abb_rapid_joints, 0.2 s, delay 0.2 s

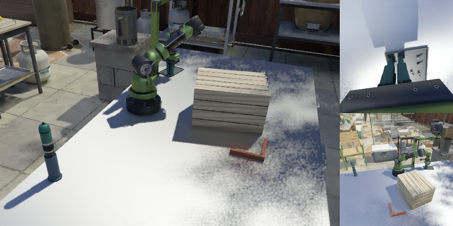R joints -44 58 66 106 -83 73 40, -11 416 15, 0 0 -100, -97 23 -1, 11. Camera 542 -1176 745, -28 81 -51, 94 34 3
MoveAbsJ [-44.5,58.2,66.3,106.4,-82.5,72.8,39.6], vmax, fine, tool0;
g_MoveTo 10.9;

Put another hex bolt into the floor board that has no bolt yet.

MoveAbsJ [-44.2,58.2,66.3,106.8,-82.8,72.1,40.1], vmax, fine, tool0;
g_MoveTo 0.0;
